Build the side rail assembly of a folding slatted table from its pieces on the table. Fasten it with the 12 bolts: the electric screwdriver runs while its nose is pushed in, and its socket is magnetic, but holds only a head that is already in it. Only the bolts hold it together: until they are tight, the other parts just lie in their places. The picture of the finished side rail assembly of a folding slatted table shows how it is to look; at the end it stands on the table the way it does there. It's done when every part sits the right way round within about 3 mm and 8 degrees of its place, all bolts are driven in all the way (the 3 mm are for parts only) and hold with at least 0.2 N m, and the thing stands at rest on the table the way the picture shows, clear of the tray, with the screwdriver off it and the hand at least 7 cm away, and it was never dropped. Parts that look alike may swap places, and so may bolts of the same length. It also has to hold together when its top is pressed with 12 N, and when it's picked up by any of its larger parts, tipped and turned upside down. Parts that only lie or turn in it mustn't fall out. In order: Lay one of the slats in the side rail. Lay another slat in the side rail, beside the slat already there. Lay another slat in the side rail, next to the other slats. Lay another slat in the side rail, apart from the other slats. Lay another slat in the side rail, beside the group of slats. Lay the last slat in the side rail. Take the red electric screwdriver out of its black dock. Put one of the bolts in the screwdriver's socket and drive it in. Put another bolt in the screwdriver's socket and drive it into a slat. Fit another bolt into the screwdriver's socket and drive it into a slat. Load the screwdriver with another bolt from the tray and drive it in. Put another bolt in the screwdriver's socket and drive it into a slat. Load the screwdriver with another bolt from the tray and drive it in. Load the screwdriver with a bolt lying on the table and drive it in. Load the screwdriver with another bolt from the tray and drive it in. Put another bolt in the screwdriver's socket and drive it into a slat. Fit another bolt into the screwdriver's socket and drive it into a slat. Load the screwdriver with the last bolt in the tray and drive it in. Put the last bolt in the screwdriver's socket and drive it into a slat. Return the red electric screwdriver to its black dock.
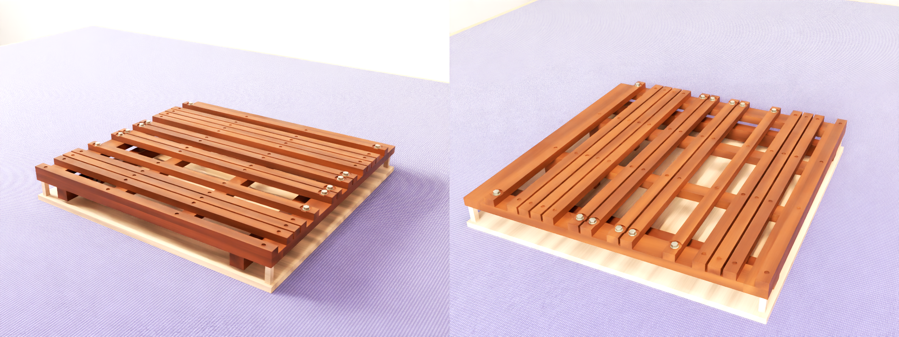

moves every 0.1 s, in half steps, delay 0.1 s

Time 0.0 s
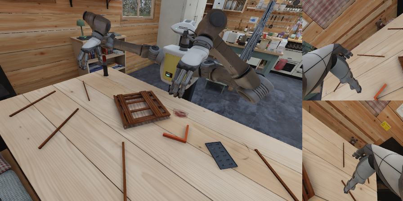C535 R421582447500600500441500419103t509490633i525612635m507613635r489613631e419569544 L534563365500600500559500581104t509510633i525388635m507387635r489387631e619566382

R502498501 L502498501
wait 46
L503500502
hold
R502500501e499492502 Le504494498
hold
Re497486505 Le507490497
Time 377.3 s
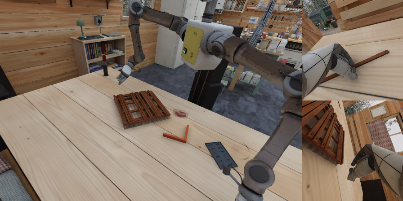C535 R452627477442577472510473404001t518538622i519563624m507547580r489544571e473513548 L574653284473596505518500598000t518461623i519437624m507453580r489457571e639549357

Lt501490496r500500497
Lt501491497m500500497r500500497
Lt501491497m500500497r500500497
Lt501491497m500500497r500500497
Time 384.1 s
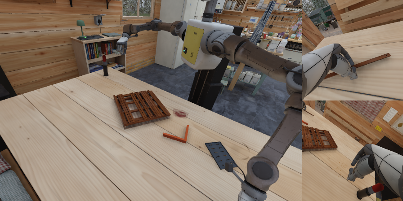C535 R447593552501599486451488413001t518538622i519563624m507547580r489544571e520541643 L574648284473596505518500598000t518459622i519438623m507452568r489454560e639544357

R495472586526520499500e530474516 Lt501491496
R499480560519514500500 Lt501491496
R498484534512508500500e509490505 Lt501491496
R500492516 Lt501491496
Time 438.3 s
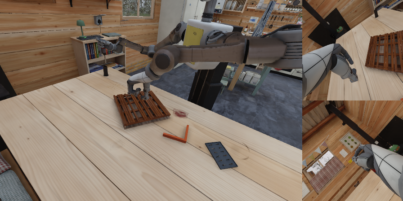C535 R409576545509487401406465496000t525584619i525593611m506554585r487548581e513599609 L493589379501600500590500457007t517466622i518432623m507453580r489457571e600518350

Rr500499497
R502490501m500499496
R502474501
R505454499r500500496e492480516
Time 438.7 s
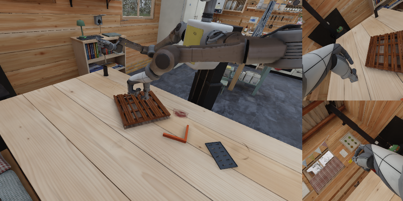C535 R409574546509487401406465496000t525584619i525593611m506553584r487548581e513598610 L493589379501600500590499457007t517466622i518432623m507453580r489457571e600518350

R519436492502498501500
R536434482
R561444469499496502500e523488535
R579458461496494502500
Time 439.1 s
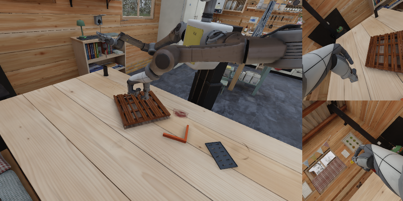C535 R415562542511487401407465495000t525584619i525593611m506553584r488548581e516594617 L493589379501600500590500457007t517466622i518432623m507453580r489457571e600518350

R587470456496494502500
R588480457499494502500
R590484458499492502500e540514515
R590482458496492502500
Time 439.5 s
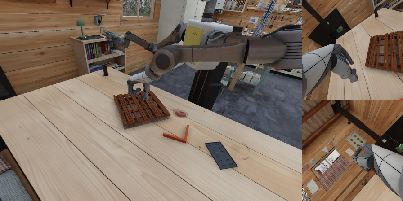C535 R432557534514485402407464492000t525584619i525593611m506553584r488548580e523595622 L493589379501600500590500457007t517466622i518432623m507453580r489457571e600518350

R588482457496494502500
R589484456499494502500r500500497
R589484456499492502500
R589486456498492503500e519492518
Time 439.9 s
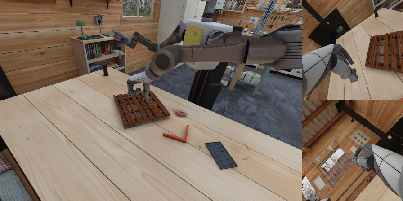C535 R453554524519483403408463488000t525584619i525593611m506553584r488547580e532595628 L493589379501600500590500457007t517466622i518432623m507453580r489457571e599518350

R585484460498492503500
R578482463499494502500
R571482468499494502500
R559484472
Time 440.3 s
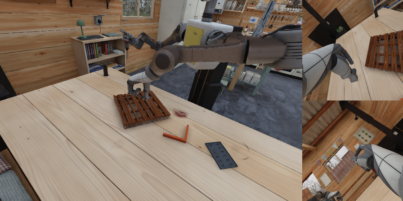C535 R470551516523482404409462485000t525584619i525593611m506553584r488547580e535591632 L493589379501600500590500457007t517466622i518432623m507453580r489457571e599518350

R546486478
R532490486
R517494494
R507496500500498500500
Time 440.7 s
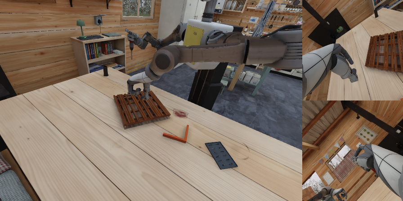C535 R477549512524481405409461485000t525584619i525593611m506553584r488547580e534588634 L493589379501600500590500457007t517466622i518432623m507453580r489457571e599518350

hold
Rr500500497
hold
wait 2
B494503506
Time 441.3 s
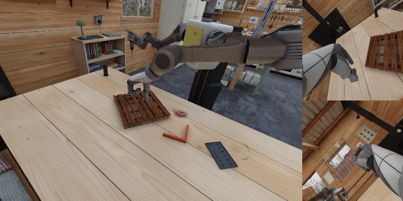C535 R477549512524481405409462484000t525584619i525593611m506553584r488547580e534588634 L493589379501600500590500457007t517466622i518432623m507453580r489457571e599518350

B483509515
B471514525
B461519534
B452523543
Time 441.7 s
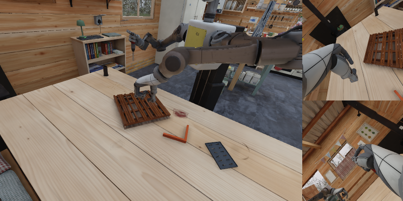C535 R482549506528481406410462481000t525584619i525593611m506553584r488547580e536588630 L504589373501600500592499461007t517466622i518432623m507453580r489457571e613517349

B446526548
B442527551
B442527551
B444526550
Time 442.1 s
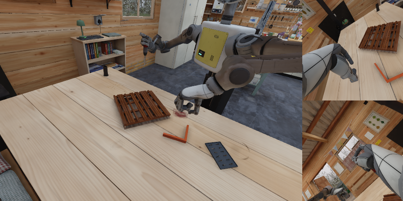C535 R513549482543481412414462467000t525584619i525593611m506553584r488547580e547588612 L555589355501600500597500475007t517466622i518432623m507453580r489457571e671518348

B450524545
B458520538
B468516529
B479510519
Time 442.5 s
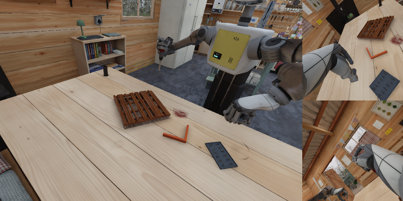C535 R540548468553481417419461456000t525584619i525593611m506553584r488547580e555588601 L597589346500600500599500488007t517466622i518432623m507453580r489457571e708518353

B491505508
hold
hold
hold
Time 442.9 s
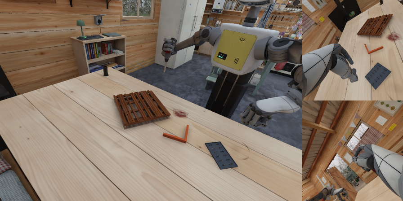C535 R543549465555481419419462455000t525584619i525593611m506553584r488547580e556588599 L604589345500600500599500490007t517466622i518432623m507453580r489457571e713518354

R508496502501500503500
hold
hold
R501498503
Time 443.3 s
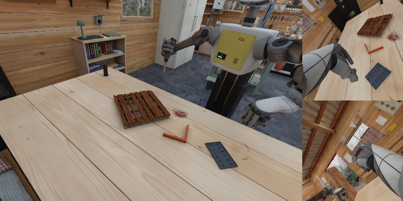C535 R544549465555481419420461455000t525584619i525593611m506553584r488547580e556588600 L604589345500600500599500490007t517466622i518432623m507453580r489457571e714518354

hold
hold
hold
hold
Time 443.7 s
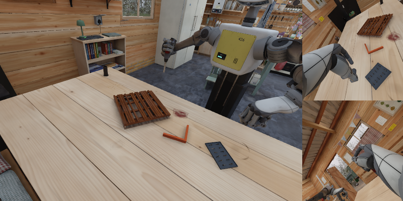C535 R543549465555481419420461455000t525584619i525593611m506553584r488547580e556588600 L604589345501600500599500490007t517466622i518432623m507453580r489457571e713518354

hold
hold
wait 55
L498512503500504500500t500498500i500501500
L494528506501508498500t500495499i500504499m500500498r500500498
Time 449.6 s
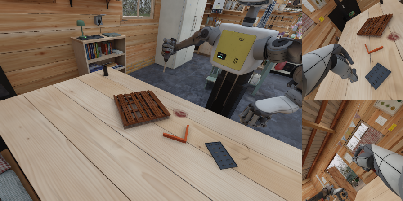C535 R544549465555481419420461455000t525584619i525593611m506553584r488547580e556588600 L604589345500600500599500490007t517466622i518432623m507453580r489457571e713518354

L492542509504518498500t501492498i501507497m500500496r500500497
L490546508505528496500t500492498i501508497r500500497
L489546507505534496500t500503501i500499502m500500499r500500499
L488544509506536494500t499504502i499496503m500500504r500500503
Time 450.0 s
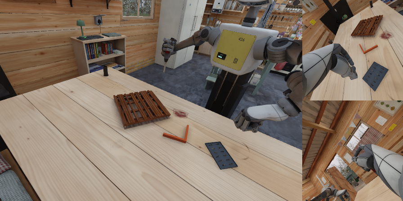C535 R543549465555481419420461455000t525584619i525593611m506553584r488547580e556588600 L601600347503600503596498471000t518459621i519439622m507454576r489457568e707525350

L488544509506536494500i499498502m500500502
L488544509506536494500m500499503
L488546509506536494500t500498499i500502499
L488544509508536495500t501495498i501505498m500500499r500500498
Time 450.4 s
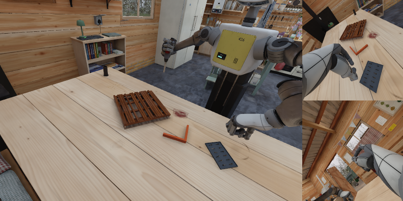C535 R544549465555481419420461455000t525584619i525593611m506553584r488547580e556588600 L598610349509599506584496446001t518462622i519436624m507453580r489457571e696535347

L488544509508536495500t501492497i502507497m500500496r500500497
L487544511505536496500t500492498i501507497r500500497
L487546511505536496500t500495499m500500497r500500497e434540498
L488546509506536494500t499504502i499496502m500500499r500500499
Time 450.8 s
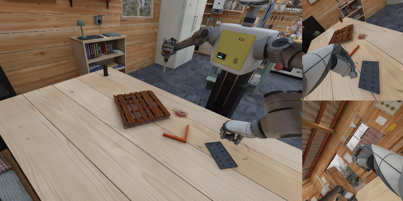C535 R544549465555481419420461455000t525584619i525593611m506553584r488547580e556588600 L596620351514599508567497426000t519455620i520442621m507453575r489457568e684545346

L488544509506536494500i499497503m500500502r500500504
L489546510504536493500m500499504
L490546508503536495500m500500502
L492546505505536496500m500500502
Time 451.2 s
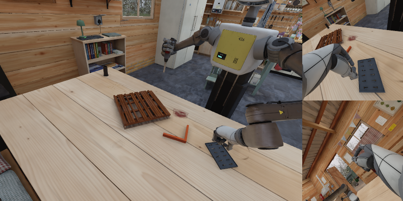C535 R543549465555481419420461455000t525584619i525593611m506553584r488547580e556588600 L593630352520598508545499411000t518459622i519439624m507453578r489457571e671553347

L494548506505532496500m499500502
L497550505503528495500
L500542504502520497500
L501528503501510498500m500500501
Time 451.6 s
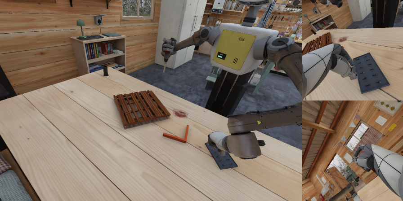C535 R543549465555481419420461455000t525584619i525593611m506553584r488547580e556588600 L592640353524597508525501403000t518460622i519439624m506453580r489457572e660561351

Rr500500497 L502516501
L502510501
L502506501
L502504501
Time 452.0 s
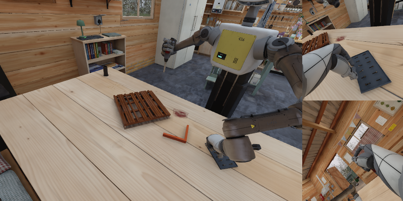C535 R544549466555481419420461455000t525584619i525593611m506553584r488547580e556588600 L592643353525597507524501403000t518460622i519439624m507453580r489457572e658563352

L502502501
hold
L502500501
hold
hold
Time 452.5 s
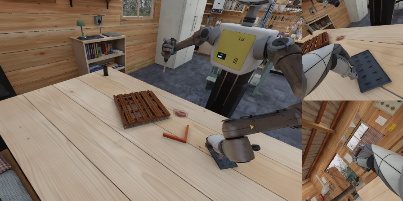C535 R543549466555481419420461455000t525584619i525593611m506553584r488547580e556588600 L592644353524597507524501403000t518460622i519439624m507453580r489457572e658564352

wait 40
L502500497497502498500
L505508484490502494500
L506518474483504490500
L509520470479504488500e471496506
